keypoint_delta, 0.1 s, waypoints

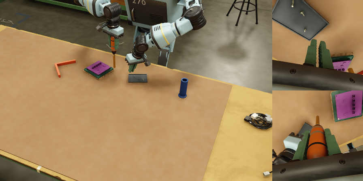R -109 920 1495, 0 100 0, -75 0 66, 31. L -12 1090 1505, -27 95 16, -84 -15 -52, 7. Base. Camera 1161, 1 64 77, 100 -2 0

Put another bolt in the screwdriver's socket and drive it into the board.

R500499500477501521523501480 L515516505535512462516505492 B500500500
